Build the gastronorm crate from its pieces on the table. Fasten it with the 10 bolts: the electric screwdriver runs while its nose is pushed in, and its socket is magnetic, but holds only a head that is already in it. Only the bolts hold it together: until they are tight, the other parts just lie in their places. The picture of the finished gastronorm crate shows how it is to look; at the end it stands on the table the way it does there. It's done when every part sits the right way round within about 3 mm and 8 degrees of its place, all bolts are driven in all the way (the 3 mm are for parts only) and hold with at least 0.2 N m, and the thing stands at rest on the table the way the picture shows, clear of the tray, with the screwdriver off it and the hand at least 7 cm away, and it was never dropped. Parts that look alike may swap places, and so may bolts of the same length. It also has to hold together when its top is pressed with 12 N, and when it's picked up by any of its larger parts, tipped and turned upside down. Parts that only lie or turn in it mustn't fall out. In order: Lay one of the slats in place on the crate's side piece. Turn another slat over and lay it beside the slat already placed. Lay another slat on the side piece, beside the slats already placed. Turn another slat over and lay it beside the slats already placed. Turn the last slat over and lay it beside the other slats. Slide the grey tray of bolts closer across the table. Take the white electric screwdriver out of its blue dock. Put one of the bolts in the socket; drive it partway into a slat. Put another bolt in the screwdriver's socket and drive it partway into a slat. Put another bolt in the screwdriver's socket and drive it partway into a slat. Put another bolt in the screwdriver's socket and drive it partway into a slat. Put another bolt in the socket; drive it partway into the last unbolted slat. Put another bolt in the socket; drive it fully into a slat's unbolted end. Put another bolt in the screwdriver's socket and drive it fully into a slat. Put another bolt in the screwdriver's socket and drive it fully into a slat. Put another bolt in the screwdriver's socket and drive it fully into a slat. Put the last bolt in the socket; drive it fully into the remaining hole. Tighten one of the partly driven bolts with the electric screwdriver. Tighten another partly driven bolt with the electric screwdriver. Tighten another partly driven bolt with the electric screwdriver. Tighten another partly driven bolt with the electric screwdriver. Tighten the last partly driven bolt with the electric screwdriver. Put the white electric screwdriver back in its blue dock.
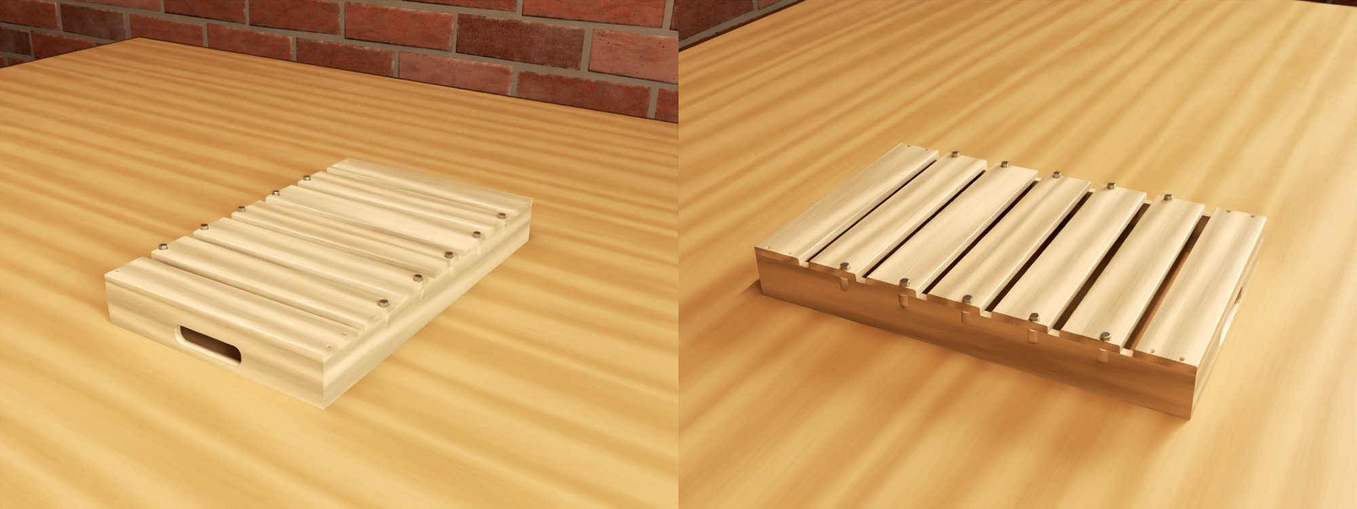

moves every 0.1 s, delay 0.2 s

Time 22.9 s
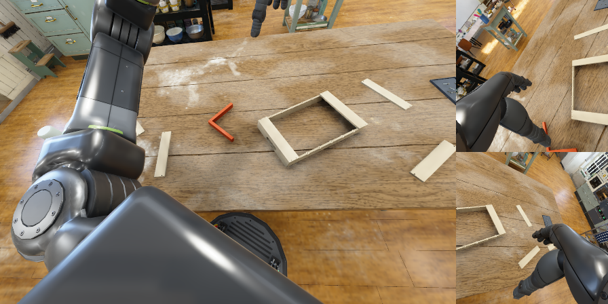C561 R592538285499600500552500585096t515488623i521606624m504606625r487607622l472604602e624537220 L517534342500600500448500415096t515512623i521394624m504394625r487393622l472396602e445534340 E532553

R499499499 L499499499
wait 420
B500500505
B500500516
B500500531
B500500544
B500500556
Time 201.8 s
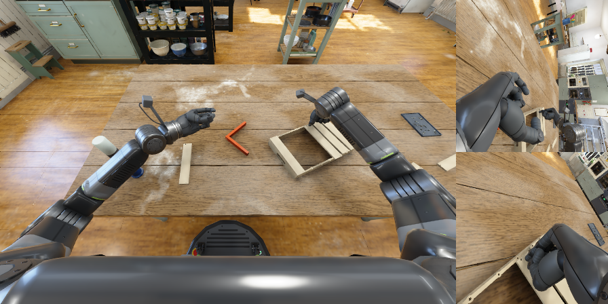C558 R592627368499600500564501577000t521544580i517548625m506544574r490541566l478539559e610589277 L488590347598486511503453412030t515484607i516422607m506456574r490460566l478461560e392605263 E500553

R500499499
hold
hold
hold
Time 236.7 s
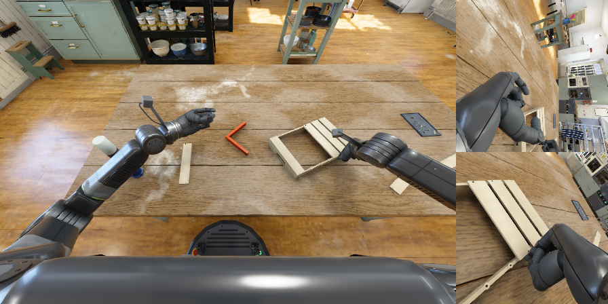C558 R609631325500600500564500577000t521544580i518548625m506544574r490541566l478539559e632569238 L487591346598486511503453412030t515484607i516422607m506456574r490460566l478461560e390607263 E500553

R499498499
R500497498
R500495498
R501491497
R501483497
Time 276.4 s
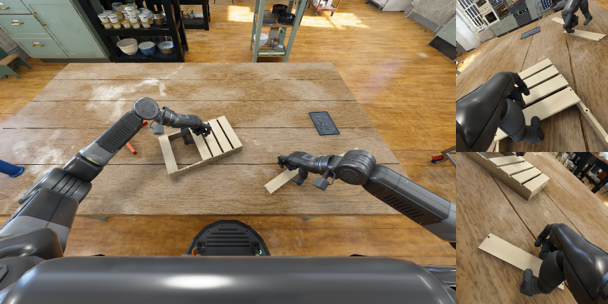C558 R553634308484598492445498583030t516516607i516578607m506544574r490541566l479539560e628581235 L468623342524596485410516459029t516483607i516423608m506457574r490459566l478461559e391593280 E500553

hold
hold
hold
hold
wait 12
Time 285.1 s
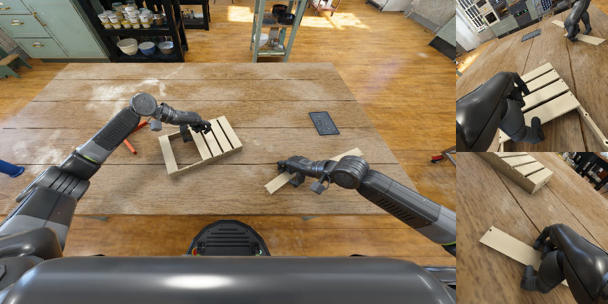C558 R553641308484598492445498583020t517522607i517570608m506545563r490543556l478542551e627583234 L468621342524596485410516459029t516484607i516423608m506457574r490459566l478461559e390592280 E500553

hold
hold
Re502495503
hold
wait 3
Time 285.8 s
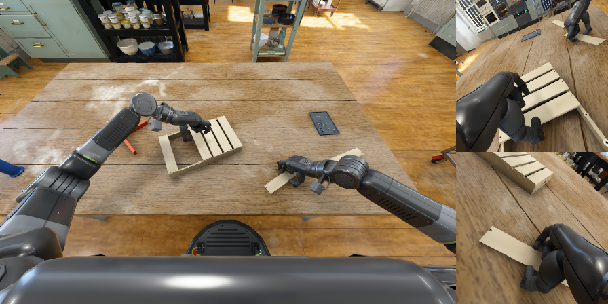C558 R553641308484598492445498583020t517522607i517570608m506545563r489543556l478542551e627582235 L468621342524596485410516459029t516484607i516423608m506457574r490459566l478461559e390592280 E500553

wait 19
R499500500
R499497500 L500498501498499498500
R499493500 L500495501496497497500
R500485500500501501500t500508497 L501491502494494495500
R500479500500501504500 L503488502491491493500
R501475500499501508500 L504486503489489491500
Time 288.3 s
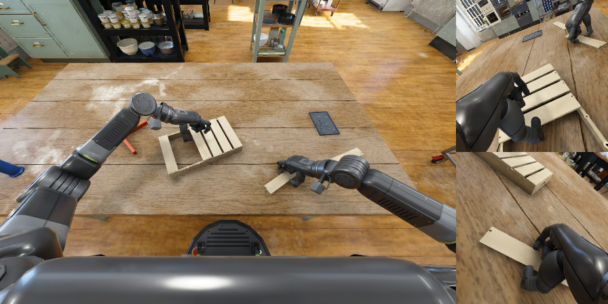C558 R553639308484598492445498583020t517522607i517569608m506545563r489543556l478542551e628580235 L469620342527595482412517456029t516484607i516423608m506457574r490459566l478461559e390593280 E500553

R502476500498502512500 L505485503488488491500
R503477500497503515500 L505485504488488490500
R503479501496503518500 L506485504488488490500
R503480503495503518500 L505486503488488490500
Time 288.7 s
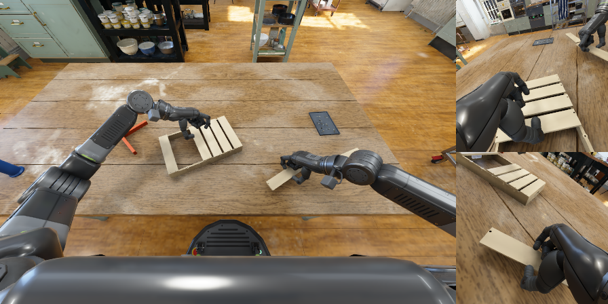C558 R553629308471595490447493585020t517522607i517570608m506545563r489543556l478542551e632569234 L471614343541587474422519440029t516484607i516423608m506457574r490459566l478461559e391593280 E500553

R503481504494504518500 L505485503488488490500
R500480505492504518500 L505486503488488490500
R497479506491504518500 L505486503488488490500
R495477508490504517500 L506486502488488489500e497501495
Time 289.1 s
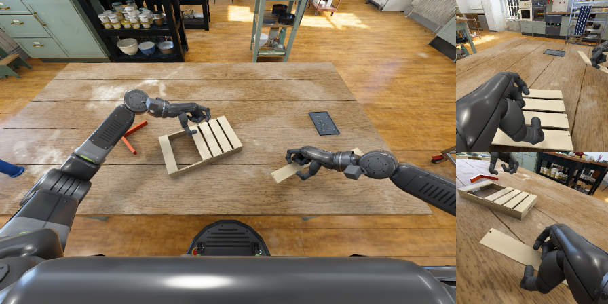C558 R554621309448584486454487588020t517522607i517570608m506545563r489543556l478542551e633563234 L474608345558575468436517425029t516484607i516423608m506457574r490459566l478461559e391595278 E500553

R494477510489504516500 L506486502488488489500
R492477512487504514500 L506488502487488489500
R489478513486505513500 L505488502487488489500
R486478516485506512500 L505488502488489489500
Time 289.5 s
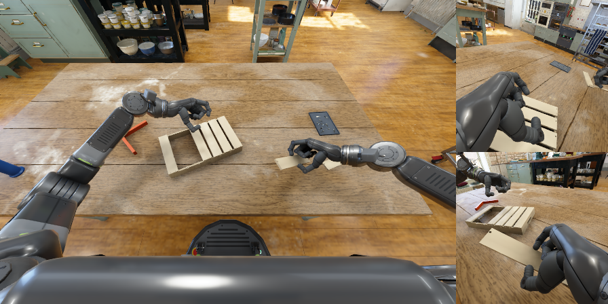C558 R552612312429567479462490592020t517522607i517570608m506545563r489543556l478542551e631570234 L477602346573560467453511413029t516484607i516423608m506457574r490459566l478461559e390595276 E500553

R484479517485507510500 L505489502488489489500
R483479519484507509500 L506489501488489489500
R481480519484507508500 L506489501487489489500
R479480520484508508500 L505490500487489489500
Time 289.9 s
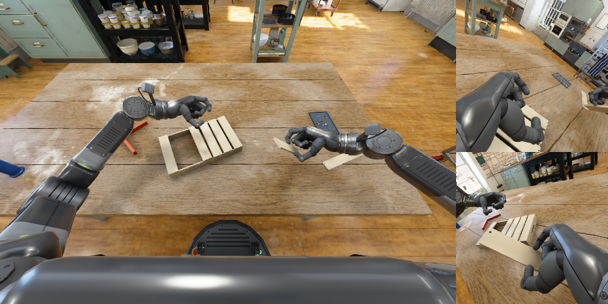C558 R546603319418550473471505596020t517522607i517570608m506545563r489543556l478542551e629576241 L481597347586541471468500405029t516484607i516423608m506457574r490459566l478461559e389597274 E500553

R477481521485509507500 L505492500488489489500
R474483521485510507500 L505492500488489489500
R472486520485511507500 L504492500488490488500
R470488519486512508500 L504492500487490488500
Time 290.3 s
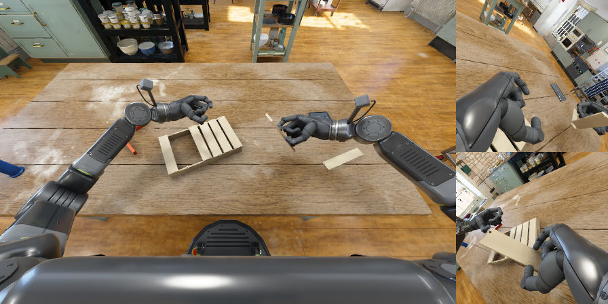C558 R537594327410534473480523595020t517522607i517570608m506545563r489543556l478542551e625581251 L483593348595523480482487402029t516484607i516423608m506457574r490459566l478461559e388599271 E500553

R468490519487512508500 L504492499487489488500
R466492518489513509500 L503493498488489488500
R465495517491513511500i502490496 L503493498488490489500
R464499514494513513500 L505493499488490489500
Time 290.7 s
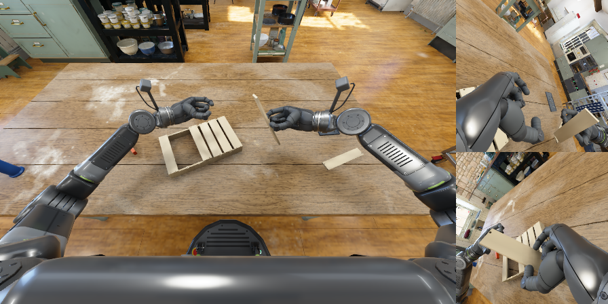C558 R524590336403518482491540591020t517523607i517570608m506545563r489543556l478542551e620585261 L485589348600504492494471405029t516484607i516423608m506457574r490459566l478461559e388600269 E500553

R464502513496513514500 L507493499489491490500
R464504510497512514500 L510495498492493492500
R465504508498511514500 L512495498494495494500
R468504506499508511500 L511497499
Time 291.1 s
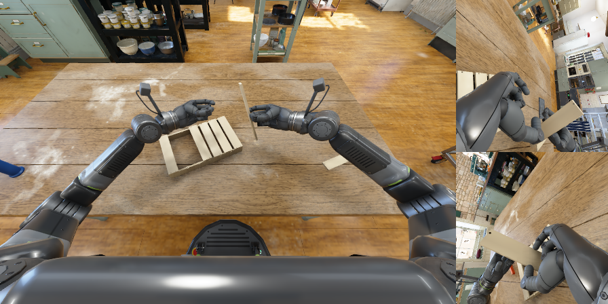C558 R509589343400500499499547588020t517523607i517570608m506545563r489543556l478542551e610595267 L488586349599489506501457410029t516484607i516423608m506457574r490459566l478461559e392605266 E500553

R473504504500506508500 L509498500
R481502502
R488501500
R495499500
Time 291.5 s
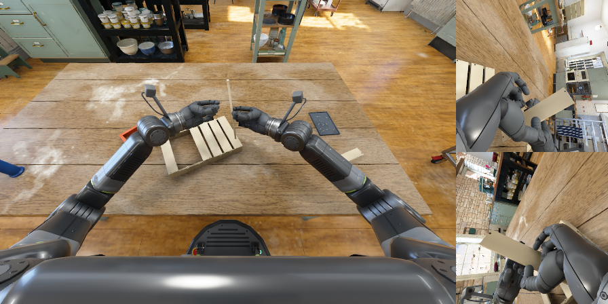C558 R497590346401485509501548588020t517523607i517570608m506545563r489543556l478542551e596608267 L492585349599486509502453412029t516484607i516423608m506457574r490459566l478461559e397609267 E500553

hold
hold
hold
hold
hold
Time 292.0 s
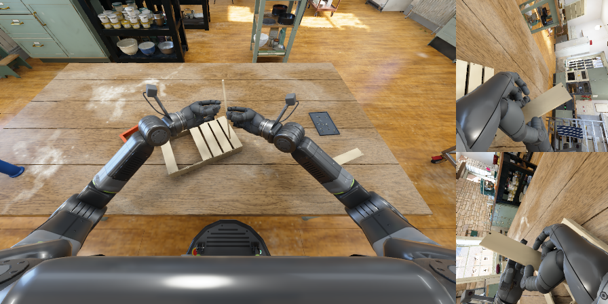C558 R495591346402485510501548588020t517523607i517570608m506545563r489543556l478542551e595609267 L492585349599486509502453412029t516484607i516423608m506457574r490459566l478461559e397609267 E500553

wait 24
L500499499500499499500
L501500499500497497500
L501500498499495495500
L501500498499494494500
Rt501507497 L500499499499494494500e511512490
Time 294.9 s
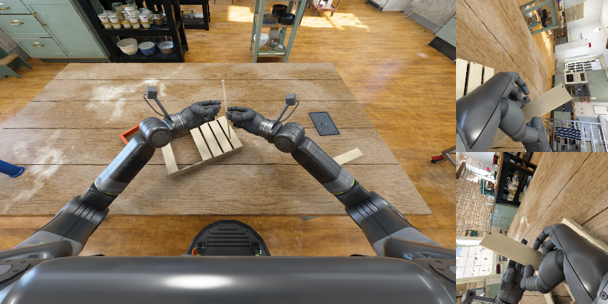C558 R495591346402485510501548588020t517523607i517570608m506545563r489543556l478542551e595609267 L492585349598482513503453412029t516484607i516423608m506457574r490459566l478461559e399611265 E500553

hold
Rt501507498
hold
L500500499
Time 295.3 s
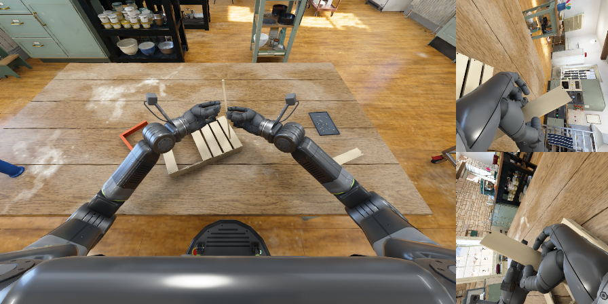C558 R495590346402485510501548588020t518523607i517570608m506545563r489543556l478542551e595609267 L492585349596478518505452413029t516484607i516423608m506457574r490459566l478461559e402614262 E500553

Ri501491496
hold
hold
hold
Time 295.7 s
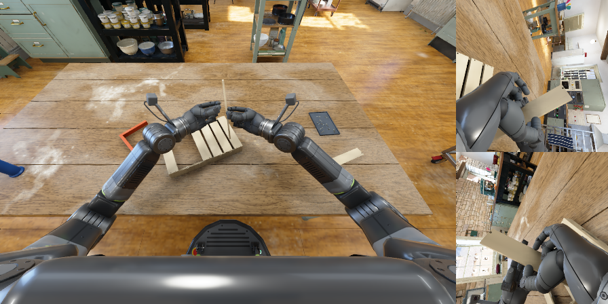C558 R495590346402485510501548588020t518522607i517569608m506545563r489543556l478542551e595609267 L492585349596478518505452413029t516484607i516423608m506457574r490459566l478461559e402614262 E500553

hold
Rt499507497
hold
hold
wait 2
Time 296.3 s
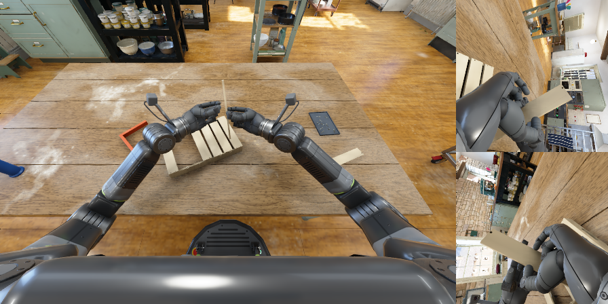C558 R495590346402485510501548588020t517522607i517569608m506545563r489543556l478542551e595609267 L492585349596478518505452413029t516484607i516423608m506457574r490459566l478461559e402614262 E500553

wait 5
L502499500
L504498500
L507498501
L509498501
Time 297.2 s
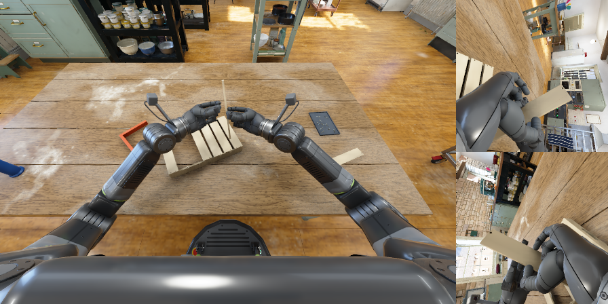C558 R495590346402485510501548588020t517522607i517569608m506545563r489543556l478542551e595609267 L493585349596478518505452413029t516484607i516423608m506457574r490459566l478461559e403615263 E500553

L510498501
L509498500
L506498499
L504499499
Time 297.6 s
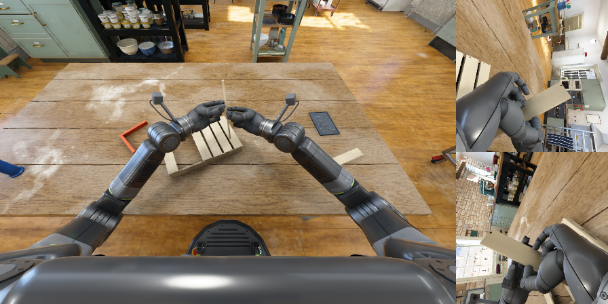C558 R495591346402485510501548588020t517522607i517569608m506545563r489543556l478542551e595609267 L497585350596478518505452413029t516484607i516423608m506457574r490459566l478461559e406616264 E500553

hold
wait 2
Lt500495499i500505500
Lt501490499
Lt501492500i500505500
